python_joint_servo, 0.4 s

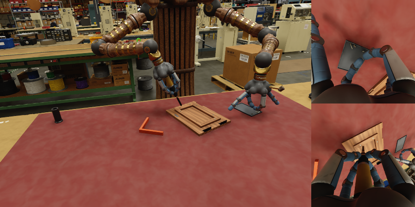R joints 71 65 -99 122 74 -73 6, 572 -192 150, 11 41 -90, 69 62 37, 25, tips 0 -22 178, 23 0 178, 0 22 178, -21 1 179. L joints 45 66 -95 85 66 -83 -138, 727 246 43, 0 0 -100, 100 -2 0, 6, tips 0 13 163, 146 0 158, 0 -13 163, -146 0 157. Torso joints 359. Base. Camera 1594 -455 589, -89 13 -44, 17 98 -5
right.servo_j([1.240, 1.134, -1.726, 2.131, 1.292, -1.269, 0.102])
right.gripper.move(0.025)
right.move_thumb(0.000, -0.022, 0.178)
right.move_index(0.023, 0.000, 0.178)
right.move_middle(0.000, 0.022, 0.178)
right.move_ring(-0.021, 0.001, 0.179)
left.servo_j([0.783, 1.153, -1.660, 1.492, 1.158, -1.453, -2.409])
left.gripper.move(0.006)
left.move_thumb(0.000, 0.013, 0.163)
left.move_index(0.146, 0.000, 0.158)
left.move_middle(0.000, -0.013, 0.163)
left.move_ring(-0.146, 0.000, 0.157)
torso.move(0.359)
base.move(0.000, 0.000, 0.000)

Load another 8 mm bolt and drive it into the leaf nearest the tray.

right.servo_j([1.237, 1.136, -1.720, 2.133, 1.298, -1.273, 0.105])
right.gripper.move(0.010)
right.move_thumb(0.000, 0.005, 0.160)
right.move_index(-0.014, 0.001, 0.153)
right.move_middle(-0.001, -0.013, 0.153)
right.move_ring(0.015, 0.002, 0.153)
left.servo_j([0.784, 1.153, -1.660, 1.493, 1.157, -1.452, -2.408])
left.move_middle(0.000, -0.012, 0.162)
